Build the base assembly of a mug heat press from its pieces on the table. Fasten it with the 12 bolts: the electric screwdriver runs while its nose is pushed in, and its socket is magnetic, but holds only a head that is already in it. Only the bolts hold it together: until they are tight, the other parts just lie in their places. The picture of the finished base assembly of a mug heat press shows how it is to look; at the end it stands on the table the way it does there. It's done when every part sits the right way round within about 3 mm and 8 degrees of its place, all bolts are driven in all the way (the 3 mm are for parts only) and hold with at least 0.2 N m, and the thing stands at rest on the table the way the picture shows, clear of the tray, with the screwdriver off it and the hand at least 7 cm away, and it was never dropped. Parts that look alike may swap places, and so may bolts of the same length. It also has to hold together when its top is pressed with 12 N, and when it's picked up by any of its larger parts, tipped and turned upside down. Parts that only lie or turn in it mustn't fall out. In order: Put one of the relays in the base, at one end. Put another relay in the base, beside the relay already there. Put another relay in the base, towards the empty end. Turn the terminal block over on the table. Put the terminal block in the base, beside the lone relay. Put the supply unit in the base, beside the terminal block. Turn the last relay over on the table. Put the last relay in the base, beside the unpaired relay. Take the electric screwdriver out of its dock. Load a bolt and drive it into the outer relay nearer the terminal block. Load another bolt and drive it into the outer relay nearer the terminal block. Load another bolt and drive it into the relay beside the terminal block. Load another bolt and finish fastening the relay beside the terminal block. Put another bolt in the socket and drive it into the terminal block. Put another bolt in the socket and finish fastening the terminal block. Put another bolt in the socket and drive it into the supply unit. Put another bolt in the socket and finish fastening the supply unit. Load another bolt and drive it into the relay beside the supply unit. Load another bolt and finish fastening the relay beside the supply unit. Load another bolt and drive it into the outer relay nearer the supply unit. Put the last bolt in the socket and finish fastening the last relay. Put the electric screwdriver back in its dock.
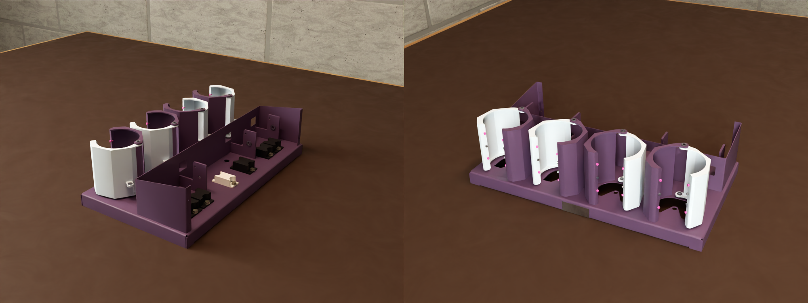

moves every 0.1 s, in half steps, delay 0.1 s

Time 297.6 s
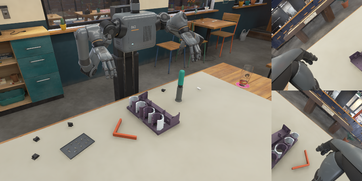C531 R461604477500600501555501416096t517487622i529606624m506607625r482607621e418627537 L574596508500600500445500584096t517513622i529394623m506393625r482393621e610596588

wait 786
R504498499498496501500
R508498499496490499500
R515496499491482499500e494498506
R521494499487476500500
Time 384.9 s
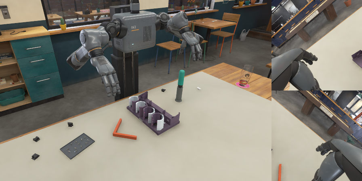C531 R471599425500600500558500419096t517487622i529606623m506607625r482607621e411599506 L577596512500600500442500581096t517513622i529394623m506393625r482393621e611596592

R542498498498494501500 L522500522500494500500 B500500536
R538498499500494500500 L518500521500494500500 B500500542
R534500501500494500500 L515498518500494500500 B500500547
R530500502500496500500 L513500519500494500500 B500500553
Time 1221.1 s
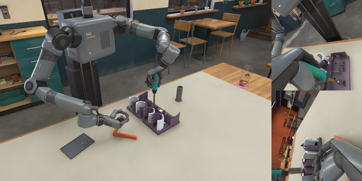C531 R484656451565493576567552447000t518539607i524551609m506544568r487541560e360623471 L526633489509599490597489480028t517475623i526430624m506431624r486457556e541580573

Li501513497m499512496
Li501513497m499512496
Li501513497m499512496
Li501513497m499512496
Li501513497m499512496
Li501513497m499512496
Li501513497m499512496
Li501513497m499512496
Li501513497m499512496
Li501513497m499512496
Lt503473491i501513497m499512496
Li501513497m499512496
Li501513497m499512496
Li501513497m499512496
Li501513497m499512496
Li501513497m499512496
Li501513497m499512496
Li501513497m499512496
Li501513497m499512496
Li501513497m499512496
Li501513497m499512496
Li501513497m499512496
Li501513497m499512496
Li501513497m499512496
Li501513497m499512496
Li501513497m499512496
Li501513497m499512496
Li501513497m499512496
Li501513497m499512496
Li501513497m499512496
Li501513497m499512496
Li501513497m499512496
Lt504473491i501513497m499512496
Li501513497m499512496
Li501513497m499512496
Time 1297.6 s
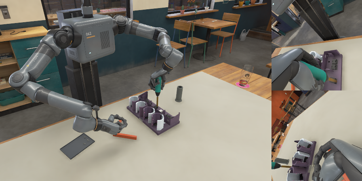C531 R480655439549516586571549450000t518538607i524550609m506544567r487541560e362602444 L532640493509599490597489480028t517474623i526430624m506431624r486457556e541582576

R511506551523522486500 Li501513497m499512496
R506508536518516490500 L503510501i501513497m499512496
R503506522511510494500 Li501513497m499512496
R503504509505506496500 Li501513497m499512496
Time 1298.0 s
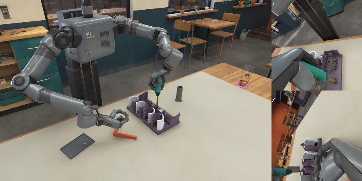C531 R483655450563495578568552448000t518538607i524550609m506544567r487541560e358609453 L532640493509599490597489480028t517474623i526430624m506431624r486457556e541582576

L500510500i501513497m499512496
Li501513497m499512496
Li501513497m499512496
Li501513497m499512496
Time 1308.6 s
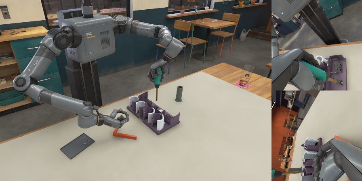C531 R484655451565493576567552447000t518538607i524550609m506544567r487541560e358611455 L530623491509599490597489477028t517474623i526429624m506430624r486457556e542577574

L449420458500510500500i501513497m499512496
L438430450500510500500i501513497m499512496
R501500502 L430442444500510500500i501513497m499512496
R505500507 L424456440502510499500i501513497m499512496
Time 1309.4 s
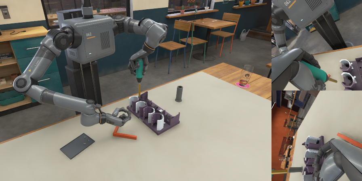C531 R487655455565493576568552447000t518538607i524550609m506544567r487541560e359611453 L501603468507599490592490462028t517474623i526429624m506430624r486457556e537568546

R526500533 L455526467498506501500i501513497m499512496
R519498523 L472522480498504501500i501513497m499512496
R509500514 L486516490i501513497m499512496
R505500507 Li501513497m499512496
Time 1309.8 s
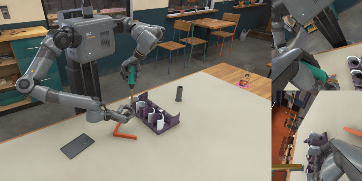C531 R492655461565493576568552448000t518538607i524550609m506544567r487541560e363611451 L492608461506599490591490459028t517474623i526429624m506430624r486457556e531569537

Li501513497m499512495
Li501513497m499512495
Li501513497m499512496
Li501513497m499512496
L498498501i501513497m499512496
Li501513497m499512496
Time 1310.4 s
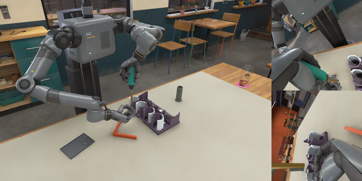C531 R493655461565493576567552447000t518538607i524550609m506544567r487541560e363611451 L492609461506599489591490459028t517474623i526429624m506430624r486457556e531570537

Li501513497m499512496
Li501513497m499512496
Li501513497m499512496
Li501513497m499512496
Li501513497m499512496
Li501513497m499512496
Li501513497m499512496
Li501513497m499512495
Li501513497m499512495
Li501513497m499512496
Li501513497m499512496
Li501513497m499512496
Li501513497m499512496
Li501513497m499512496
Li501513497m499512496
Li501513497m499512496
Li501513497m499512496
Li501513497m499512496
Li501513497m499512496
Li501513497m499512496
Li501513497m499512496
Li501513497m499512496
Li501513497m499512496
Li501513497m499512496
Li501513497m499512496
Li501513497m499512496
Li501513497m499512496
Li501513497m499512496
Li501513497m499512496
Li501513497m499512496
Li501513497m499512496
Li501513497m499512496
Li501513497m499512496
Li501513497m499512496
Li501513497m499512496
Li501513497m499512496
Li501513497m499512496
Li501513497m499512496
Li501513497m499512496
Li501513497m499512496
Li501513497m499512496
Li501513497m499512496
Li501513497m499512496
Li501513497m499512496
Li501513497m499512496
Li501513497m499512496
Li501513497m499512496
Li501513497m499512496
Li501513497m499512496
Li501513497m499512496
Li501513497m499512496
Li501513497m499512496
Li501513497m499512496
Li501513497m499512496
Li501513497m499512496
Li501513497m499512496
Li501513497m499512496
Li501513497m499512496
Li501513497m499512496
Li501513497m499512496
Li501513497m499512496
Li501513497m499512495
L501498502500502500500i501513497m499512495
L501506502500504500500i501513497m499512496
L501514502500506500500i501513497m499512496
L501518502500506500500i501513497m499512496
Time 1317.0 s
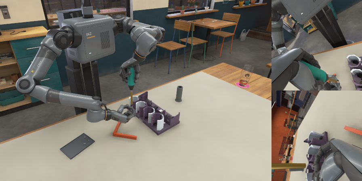C531 R493655461565493576567552447000t518538607i524550609m506544567r487541560e363611451 L492610461506599489590490457028t517474623i526429624m506430624r486457556e530570536

L501518502500504500500i501513497m499512496
L501514502i501513497m499512496
R498498501 L500508500500502500500i501513497m499512496
Li501513497m499512496
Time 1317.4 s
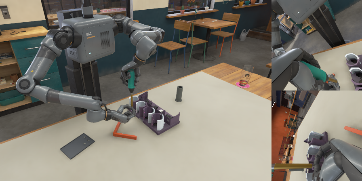C531 R493655461565493576567552447000t518538607i524550609m506544567r487541560e363611451 L492614461505599489589490455028t517474623i526429624m506430624r486457556e530572536

L500500500i501513497m499512496
L499498503499496498500i501513497m499512496
L499498504500490500500i501513497m499512496
R501498502 L499498503500490500500i501513497m499512496
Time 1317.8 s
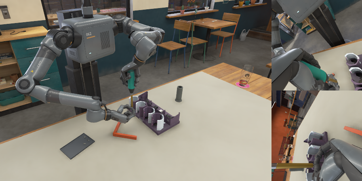C531 R492655461565493576567552447000t518538607i524550609m506544567r487541560e363611451 L492615461506599489589490456028t517474623i526429624m506430624r486457556e530573536

L497498499500494500500i501513497m499512496
L499498496500502500500i501513497m499512496
L501498497500508500500i501513497m499512496
L503498503500512500500i501513497m499512496
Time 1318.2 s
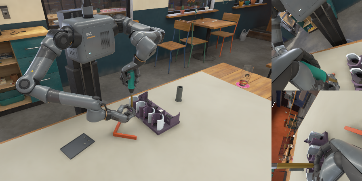C531 R493655461565493576567552447000t518538607i524550609m506544567r487541560e363611451 L492615460506599489590490458028t517474623i526429624m506430624r486457556e530573537

L500498506500514500500i501513497m499513496
L497498503499512498500i501513497m499513495
L495498498499510498500i501513497m499513495
L499498496500502500500i501513497m499512495
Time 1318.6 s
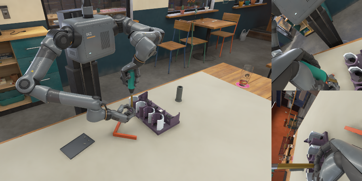C531 R493655461565493576567552447000t518538607i524550609m506544567r487541560e363611451 L492615461505599489585490449028t517474623i526429624m506430624r486457556e529573535

L502498499500496500500i501513497m499512496
L503500503500492500500i501513497m499512496
L501502504500490500500i501513497m499512496
L499500503i501513497m499512496
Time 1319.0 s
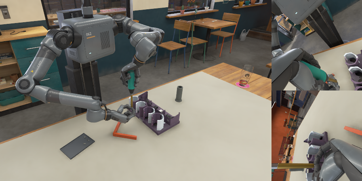C531 R493655461565493576567552447000t517538607i524550609m506544567r487541560e363611451 L492615461505599489587490452028t517474623i526429624m506430624r486457556e529573535

L498496501i501513497m499512496
L498492501i501513497m499512496
L500490500i501513497m499512496
L500486500i501513497m499512495
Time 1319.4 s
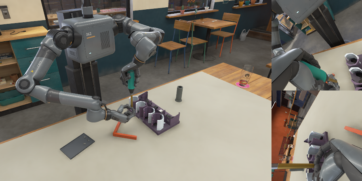C531 R493655461565493576568552447000t518538607i524550609m506544567r487541560e363611451 L492615461506599489588490454028t517474623i526429624m506430624r486457556e530573536

L500486500i501513497m499512495
L498490501i501513497m499512495
R500502500t500502500 L498494501i501513497m499512496
Li501513497m499512496
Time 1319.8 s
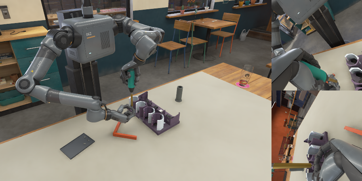C531 R493655461565493576567552447000t518538607i524549608m506544567r487541560e363611451 L492613461506599489588490454028t517474623i526429624m506430624r486457556e530572536

Li501513497m499512496
Rt500502499 Li501513497m499512496
Li501513497m499512496
Li501513497m499512496
Li501513497m499512496
Li501513497m499512496
Li501513497m499512496
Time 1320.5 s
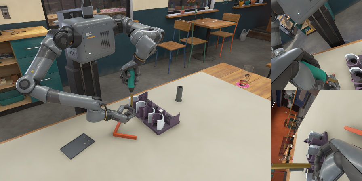C531 R493655461565493576567552447000t518539607i524549608m506544567r487541560e363611451 L492613461506599489588490454028t517474623i526429624m506430624r486457556e530572536

Li501513497m499512496
Li501513497m499512496
Li501513497m499512496
Li501513497m499512496
Li501513497m499512496
Li501513497m499512496
Li501513497m499512496
Li501513497m499512496
Li501513497m499512496
Li501513497m499512496
Li501513497m499512496
Li501513497m499512496
Li501513497m499512496
Li501513497m499512496
Li501513497m499512496
Li501513497m499512496
Li501513497m499512496
Li501513497m499512496
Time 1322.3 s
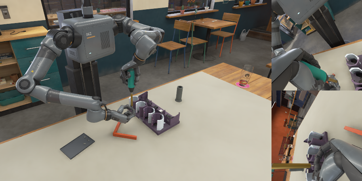C531 R493655461565493576567552447000t518539607i524549608m506544567r487541560e363611451 L492613461506599489588490454028t517474623i526429624m506430624r486457556e530572536

Li501513497m499512496
Li501513497m499512496
Li501513497m499512496
Li501513497m499512496
Li501513497m499512496
Li501513497m499512496
Li501513497m499512496
Li501513497m499512496
Li501513497m499512496
Li501513497m499512496
Li501513497m499512496
Li501513497m499512496
Li501513497m499512496
Li501513497m499512496
Li501513497m499512496
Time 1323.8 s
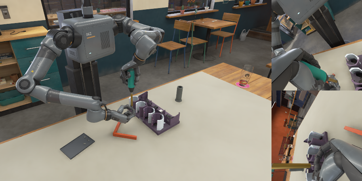C531 R493655461565493576567552447000t518539607i524549608m506544567r487541560e363611451 L492613461506599489588490454028t517474623i526429624m506430624r486457556e530572536

Li501513497m499512496
Li501513497m499512496
Li501513497m499512496
Li501513497m499512496
Li501513497m499512496
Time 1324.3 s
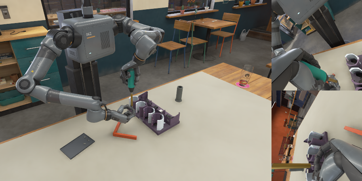C531 R493655461565493576567552447000t518539607i524549608m506544567r487541560e363611451 L492613461506599489588490454028t517474623i526429624m506430624r486457556e530572536

Li501513497m499512496
Li501513497m499512496
Li501513497m499512496
Li501513497m499512496
Li501513497m499512496
Li501513497m499512496
Li501513497m499512496
Li501513497m499512496
Li501513497m499512496
Li501513497m499512496
Li501513497m499512496
Li501513497m499512496
Li501513497m499512496
Li501513497m499512496
Li501513497m499512496
Li501513497m499512496
Rt500500499i500501500m500499501r500500501 L499496503i501513497m499512496
Rt500497500i501506500m500499504r500499504 L499492503i501513497m499512496
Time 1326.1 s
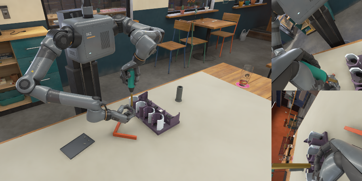C531 R493655461565493576567552447000t518539607i524549608m506544567r487541560e363611451 L492613461506599489588490454028t517474623i526429624m506430624r486457556e530572536

R497498499t500494501i501510501m500499507r500499505 L500488500i501513497m499512496e503488501
R495498498t500499501i501505501m500500506r500499505 L500484500i501513497m499512496
R487498488t500495501i501506501 L501482502i501513497m499512496
R478498474t500492501i501509500r500500502 L502480506500498500500i501513497m499512496
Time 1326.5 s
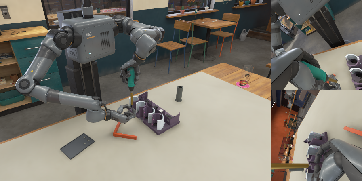C531 R492655461565493576567552447000t518536607i525556609m506543574r487540565e362611451 L492611461506599489588490454028t517474623i526429624m506430624r486457556e530570536

R463498460498500501500 L508474516498496501500i501513497m499512496
R447496451499498503500t500494500 L516468528500494500500i501513497m499512496
R434494445495496504500 L528468545500492500500i501513497m499512496
R427496443489494506500e466464499 L539474563500490500500i501513497m499512496
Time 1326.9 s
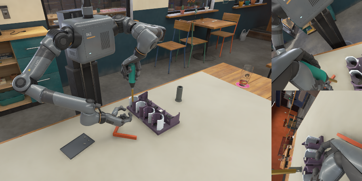C531 R484655453565494576567552447010t518528608i526565609m506544574r487540567e357610453 L494606464506599489589490456028t517474623i526429624m506430624r486457556e532569539

R423502442483488512500 L548490577500490500500i501513497m499512495
R419506444476484517500 L552506583500488500500i501513497m499512495
R420510447467480520500 L555528585502488499500i501513497m499512496e528510598
R423514450461476522500 L551542580502488499500i501513497m499512496
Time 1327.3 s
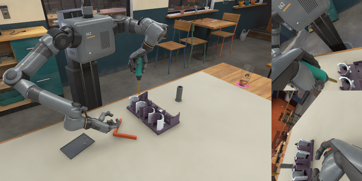C531 R467656440559509581567551446011t518527608i526566609m506544574r487540567e350600451 L504604479507599489593489464028t517474623i526429624m506430624r486457556e540570556

R430514452455474524500 L544558572501488502500i501513497m499512496
R438512456451474523500 L539568563501488502500i501513497m499512496
R445512464448472520500 L530574551502488499500i501513497m499512496
R451514468447472518500e499438484 L524576538502488499500i501513497m499512496
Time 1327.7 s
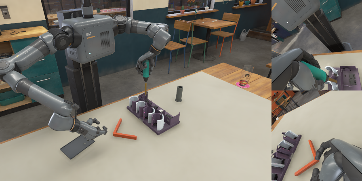C531 R451660430539545581568545442011t518527608i526566609m506544574r487540567e347586447 L514616495508599490596490473028t517474623i526429624m506430624r486457556e543574576

R455516473448472514500 L515566524500492500500i501513497m499512496
R458516477447472512500 L509548514500494500500i501513497m499512496
R459520480444474509500 L503528508i501513497m499512496
R463520479443474505500 L499512503i501513497m499512496
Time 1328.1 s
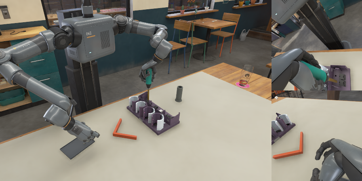C531 R440665423516577561576530443011t518527608i526566609m506544574r487540567e346574444 L518631501508599491597490479028t517474623i526429624m506430624r486457556e541578584

R465522485446474502500 Li501513497m499512496
R471522489449474499500 Li501513497m499512496
R477524493453476497500 Li501513497m499512496
R482524496456478496500 Li501513497m499512496
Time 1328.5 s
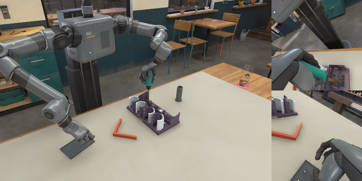C531 R432670418505597523588507452011t518527608i526566609m506544575r487540567e341570448 L518633501508599491597490479028t517474623i526429624m506430624r486457556e541579584

R484520497466484495500 Li501513497m499512496
R491514499477490495500 Li501513497m499512496
R496508499487494498500 Li501513497m499512496
R497504499496498499500 Li501513497m499512496
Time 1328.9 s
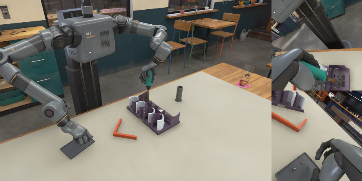C531 R429674417506600503592495461011t518527608i526566609m506544575r487540567e336578456 L518633501508599491597490479028t517474623i526429624m506430624r486457556e541579584

Li501513497m499512496
R500500500 Li501513497m499512496
Li501513497m499512496
Li501513497m499512496
Li501513497m499512496
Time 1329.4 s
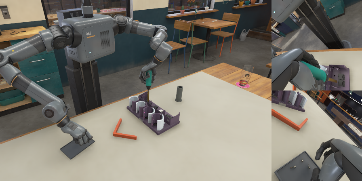C531 R429675416507600501592494462011t518527608i526566609m506544575r487540567e336580457 L518633501508599491597490479028t517474623i526429624m506430624r486457556e541579584

Li501513497m499512496
Li501513497m499512496
Li501513497m499512496
Li501513497m499512496
Li501513497m499512495
Li501513497m499512495
Li501513497m499512496
Li501513497m499512496
Li501513497m499512496
Li501513497m499512496
Li501513497m499512496
Li501513497m499512496
Li501513497m499512496
Li501513497m499512496
Li501513497m499512496
Li501513497m499512496
Li501513497m499512496
Li501513497m499512496
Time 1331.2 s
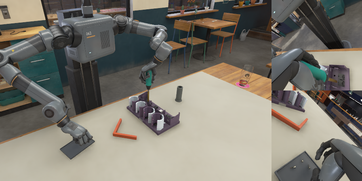C531 R429675416507600501592494462011t518527608i526566609m506544575r487540567e336580457 L518633501508599491597490479028t517474623i526429624m506430624r486457556e541579584

Li501513497m499512496
Li501513497m499512496
Li501513497m499512496
Li501513497m499512496
Li501513497m499512496
Li501513497m499512496
Li501513497m499512496
Lt502474491i501513497m499512496
Li501513497m499512496
Li501513497m499512496
Li501513497m499512495
Li501513497m499513495
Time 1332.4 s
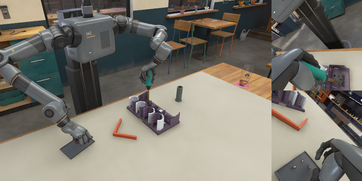C531 R429675416507600501592494462011t518527608i526566609m506544575r487540567e336580457 L518633501508599491597490479028t517474623i526430624m506430624r486457556e541579584

Li501513497m499513495
Li501513497m499512496
Li501513497m499512496
Li501513497m499512496
Li501513497m499512496
Lt503474491i501513497m499512496
Li501513497m499512496
Li501513497m499512495
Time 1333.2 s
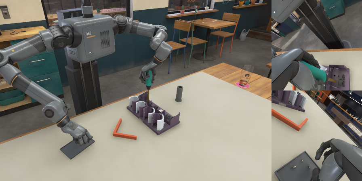C531 R429675416507600501592494462011t518527608i526566609m506544575r487540567e336580457 L518633501508599491597490479028t517474623i526430624m506430624r486457556e541579584

Li501513497m499512495
Li501513497m499512496
Li501513497m499512496
Li501513497m499512496
Li501513497m499512496
Li501513497m499512496
Li501513497m499512496
Li501513497m499512496
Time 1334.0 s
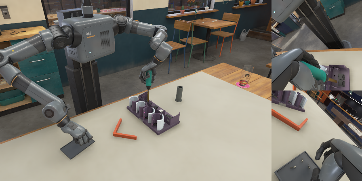C531 R429675416507600501592494462011t518527608i526566609m506544575r487540567e336580457 L518633501508599491597490479028t517474623i526430624m506430624r486457556e541579584

Li501513497m499512496
Li501513497m499512496
Li501513497m499512496
Li501513497m499512496
Li501513497m499512496
Li501513497m499513496
Li501513497m499513496
Li501513497m499512495
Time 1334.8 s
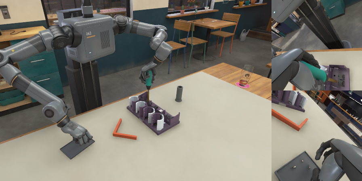C531 R429675416507600501592494462011t518527608i526566609m506544575r487540567e336580457 L518633501508599491597490479028t517474623i526430624m506430624r486457556e541579584

Li501513497m499512495
Li501513497m499512495
Li501513497m499512496
Li501513497m499512496
Li501513497m499512496
Lt504474491i501513497m499512496
Li501513497m499512496
Li501513497m499512496
Lt503474491i501513497m499512496
